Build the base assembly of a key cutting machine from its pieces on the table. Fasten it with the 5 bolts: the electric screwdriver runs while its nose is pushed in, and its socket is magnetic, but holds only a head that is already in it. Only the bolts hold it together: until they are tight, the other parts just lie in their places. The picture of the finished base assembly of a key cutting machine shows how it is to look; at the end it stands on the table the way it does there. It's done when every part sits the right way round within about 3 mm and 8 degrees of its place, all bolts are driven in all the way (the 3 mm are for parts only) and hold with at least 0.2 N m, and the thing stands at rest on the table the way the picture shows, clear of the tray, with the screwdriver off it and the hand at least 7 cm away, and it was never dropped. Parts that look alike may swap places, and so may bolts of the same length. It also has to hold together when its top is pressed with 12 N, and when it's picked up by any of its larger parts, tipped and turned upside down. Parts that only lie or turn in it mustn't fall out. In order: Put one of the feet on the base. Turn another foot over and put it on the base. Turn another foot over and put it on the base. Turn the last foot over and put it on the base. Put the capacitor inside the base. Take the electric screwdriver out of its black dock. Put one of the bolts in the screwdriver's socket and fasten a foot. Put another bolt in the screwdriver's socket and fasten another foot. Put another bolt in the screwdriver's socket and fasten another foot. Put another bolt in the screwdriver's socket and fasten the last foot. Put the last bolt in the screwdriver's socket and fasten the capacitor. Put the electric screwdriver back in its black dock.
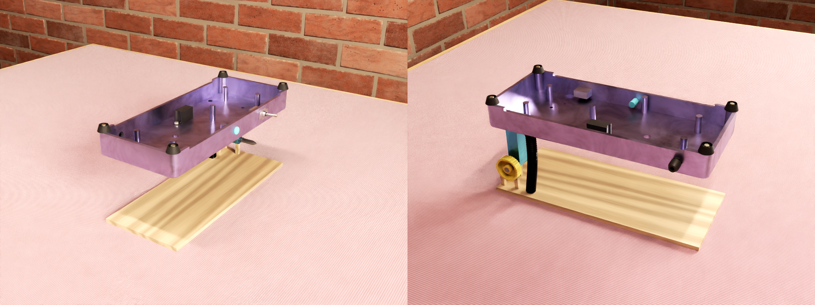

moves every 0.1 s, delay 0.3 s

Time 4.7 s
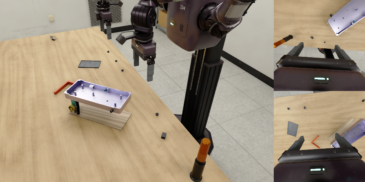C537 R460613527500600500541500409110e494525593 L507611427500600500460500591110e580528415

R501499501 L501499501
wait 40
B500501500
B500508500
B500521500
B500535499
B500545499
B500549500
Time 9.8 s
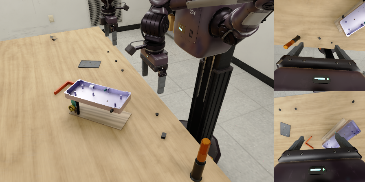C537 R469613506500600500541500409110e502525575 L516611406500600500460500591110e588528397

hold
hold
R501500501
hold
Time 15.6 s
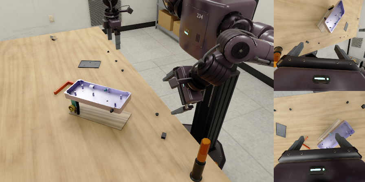C537 R473613498500600500540500409110e507526565 L527616398460577550483440579110e629576371

L485503550498519508500e463515494
L488502550497520508500e460509496
L492503550495521508500e459503498
L496504548494521508500e459497499
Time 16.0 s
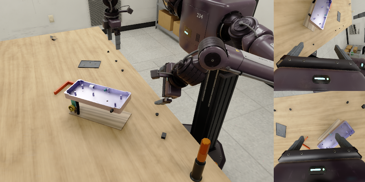C537 R473613498500600500540500409110e507526565 L519620420467570563516438577110e613586368

L500505544492521507500e460492501
L503507540491520506500e461487503
L506509535490520506500e463483505
L508511528488519506500e465479506
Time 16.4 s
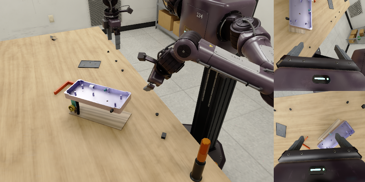C537 R473613498500600500540500409110e507525565 L516622442480572566548448571110e595585367

L509512522487518505500e468476508
Re500503498 L510513516487517504500e471474510
L510513509487516504500e474473511
L509514503486515504500e477471512
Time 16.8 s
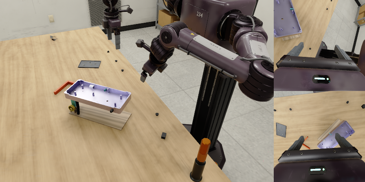C537 R473613498500600500540500409110e506524565 L518626455491580559569463562110e583578369

L509516498486513503500e480473513
L508513494486511502500e484473514
L507511491487511502500e487473514
L506510488488510502500e489476514
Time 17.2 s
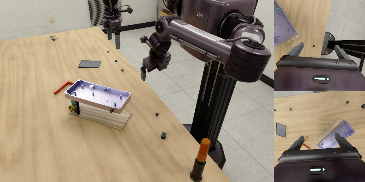C537 R473613498500600500540500409110e506525565 L521633459499591542585479548110e572566374

L505508486488508502500e491477513
L504507485489507501500e493479513
L503506485490506501500e494482512
L503504486491504501500e495484510
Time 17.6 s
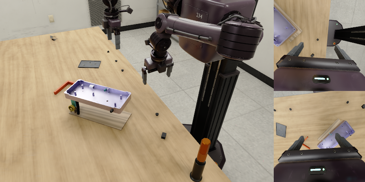C537 R473613498500600500540500409110e507525565 L524638455501597523593491535110e566555380

L503503488493503501500
L502502489494503501500e498490508
L502501491495503500500
L501500495497502500500
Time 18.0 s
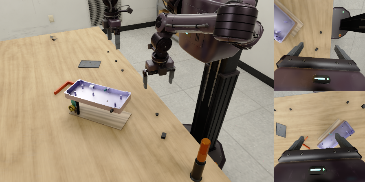C537 R473613498500600500540500409110e507525565 L525641448501600508596497528110e564546385

L501499498
L501499499
hold
hold
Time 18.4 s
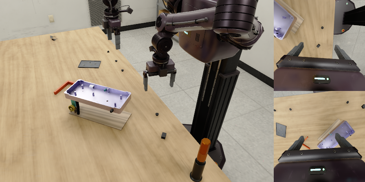C537 R473613498500600500540500409110e507525565 L525642444500600500597500524110e563543387

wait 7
R499498502500499501500
R497497504500498501500
R494496507500497502500
R491495509500495503500
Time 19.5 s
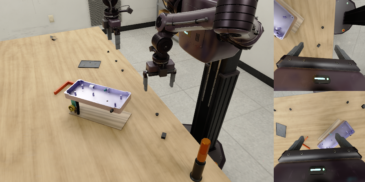C537 R473613498500600500541500409110e507525565 L525642444500600500597500524110e564543387

R489494511499494503500e506496504
R487492514499493504500
R486491516500491505500
R484490519501491505500e510494506
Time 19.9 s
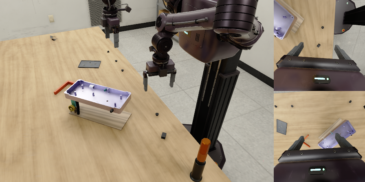C537 R470612501497600500545501411110e508525566 L525642444500600500597500524110e564543387

R482488522501490505500
R481486524501488506500e512495510
R480486527501487507500
R480485531501487507500e515495512
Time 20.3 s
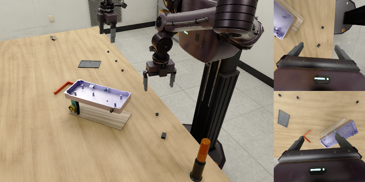C537 R463608508491600499556504417110e512522570 L525642444500600500597500524110e564543387

R481484534502486507500
R482483535502485508500e517497513
R482483538503484508500
R484484540504484508500
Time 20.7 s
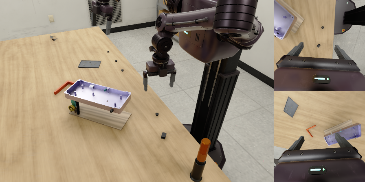C537 R453602521482598497570511430110e519520577 L525642444500600500597500524110e564543387

R486485543504483509500e519501516
R487486545505482509500
R490487545506482509500
R492489546507482509500
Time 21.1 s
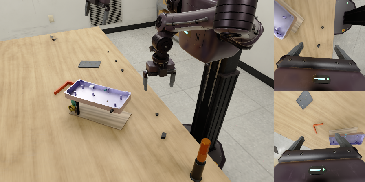C537 R445595538471596495583522450110e528520585 L525642444500600500597500524110e564543387

R494492546507481509500
R496496546508481508500
R498498545509481508500
R500501543509480508500e517515517
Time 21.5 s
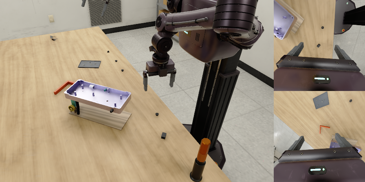C537 R440590559460591493590537477110e538523593 L525642444500600500597500524110e563543387

R502505541509480508500e515519519
R503509539510480508500e514519517
R503512537511480508500e513519515
R504516533511480508500e511521515
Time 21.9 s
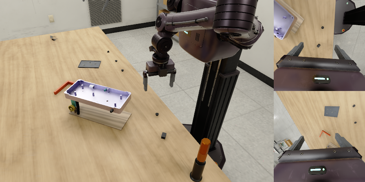C537 R438590579452587491587549509110e547528601 L525642444500600500597500524110e564543387

R504518528511480508500e510522514
R504520524512480507500e508522513
R504522521512480507500e506523512
R504523518512480507500e506523511
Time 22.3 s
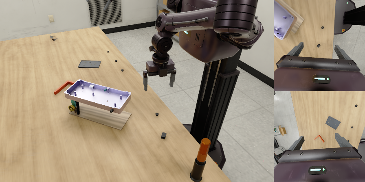C537 R439596596445582488572555543110e554537609 L525642444500600500597500524110e564543387

R504525514512481507500e504523509
R502525510512481507500e503522508 Le498497503
R502525506511481507500e501522508
R501524504511482507500e500521506
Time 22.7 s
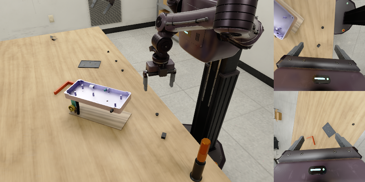C537 R440606606440579484548551571110e558547614 L525642444500600500597500524110e564543387

R501524501512483506500e498520505
R500522499511483506500e498519505
R499520498510484506500e497517504
R500520496510485506500e497516503
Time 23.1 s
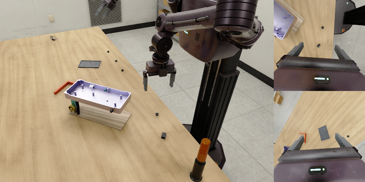C537 R440619609437575479516538591110e560559618 L525642444500600500597500524110e564543388

R500518495510486506500e497515503
R499516494509486506500e496514502
R499515494508488505500e495512501
R500513494508490504500e495512501
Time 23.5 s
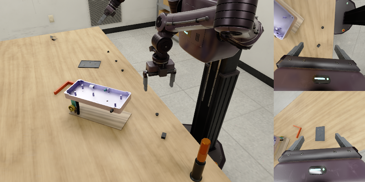C537 R439629608436573476490523597110e559566619 L525642444500600500597500524110e564542388

R499510494507490504500
R499510494506491504500e495507500
R500508495505493503500
R501504496503495502500e497507500
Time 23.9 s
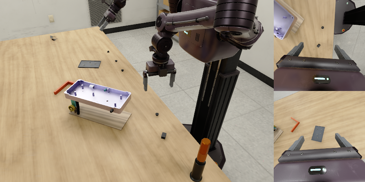C537 R438635606436572474473511596110e558570620 L525642444500600500597500524110e564542388

R501503497502496502500
R501502498502498501500
R501500499501499501500
R501499499
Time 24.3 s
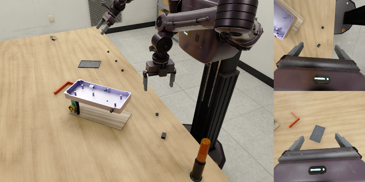C537 R438639604436571471461502592110e557573620 L525642444500600500597500524110e564543387

R501499499500500500500
hold
hold
hold
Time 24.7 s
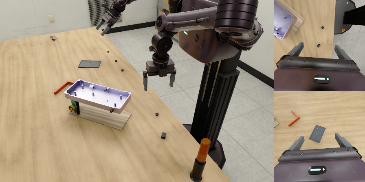C537 R437640604435570471459500591110e557573620 L525642444500600500597500524110e564543388

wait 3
Re497492499
Re495484498
Re494483498
R501498500e494483498
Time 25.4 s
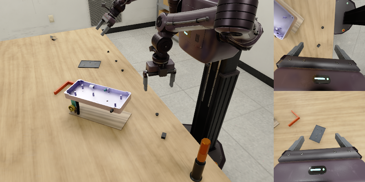C537 R437640604435571471459500591110e557571619 L525642444500600500597500524110e565543388

Re493483497
Re493484496
Re493484496
Re492484496
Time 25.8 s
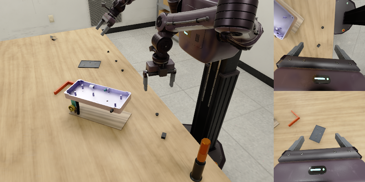C537 R437640604436571471459500591110e555566619 L525642444500600500597500524110e564543388

Re491484495
Re491485494
Re491487495
hold
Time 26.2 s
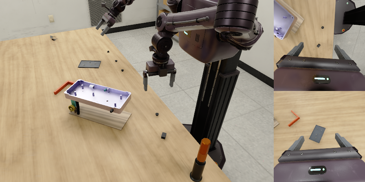C537 R437640604436571471459500591110e552556616 L525642444500600500597500524110e564543388

hold
hold
hold
hold
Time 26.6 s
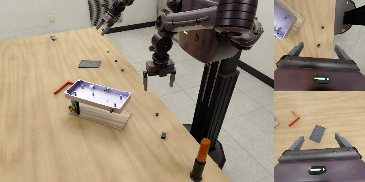C537 R437640604436571471459500591110e550552615 L525642444500600500597500524110e564543388

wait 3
R502500500500500500495 L502502500500500500493
R504503504 L502508502
R505509510500500500482 L502517505500500500473
R508517519 L502529509
R511524526500500500477 L502539512500500501460
R512528529 L503544514500500501463e472524514
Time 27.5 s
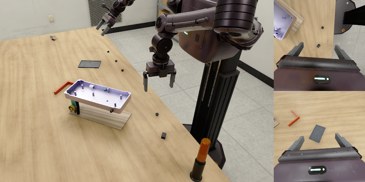C537 R438641604436571471459500591110e550553615 L525644445500600500597500524110e563544388

R512530530500500501483 L504546515500499500460
R513530531 L504546516500500500471
R514529531501500500483 L503544514500500501478
R514529532 L504538509e483525514
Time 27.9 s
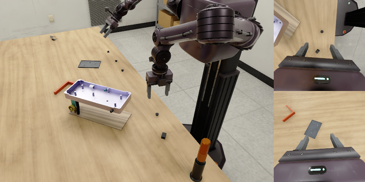C537 R442651615436571471459500591076e547556616 L526660450500600500597500524069e553552392

R512529530500500500488 L504530504
R508530524 L502522501
R504530517500501500497 L501515500
R500528509 L500507499
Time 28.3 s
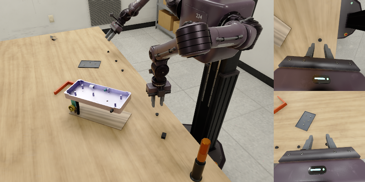C537 R448667631436571471459500591038e541567617 L527681456500600500597500525032e542567399

R497523504
R497518500
R498512498
hold
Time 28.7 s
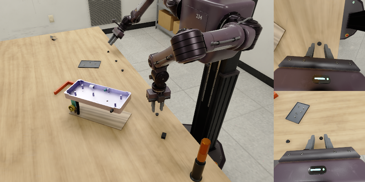C537 R449680638436571471459500591032e532578615 L527687456500600500597500525032e541571400

hold
hold
R501498499
hold
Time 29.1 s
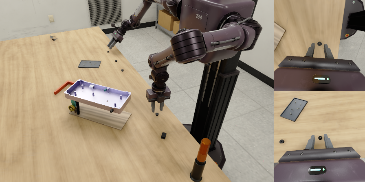C537 R447685638436571471459500591032e528581614 L527687456500600500597500525032e541571400

hold
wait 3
R501499499500500501503
R499502498
R496507496501499500497
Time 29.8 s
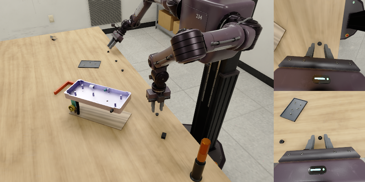C537 R447685638436571471460500591032e528581614 L527687456500600500597500525032e541571400

R494510496
R495510497500500500492
R497509497
R499508498
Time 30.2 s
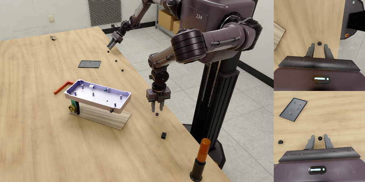C537 R446686637435571471459499591035e526584613 L527687456500600500597500525032e541571400

R501505498
hold
hold
R501498499500500501473
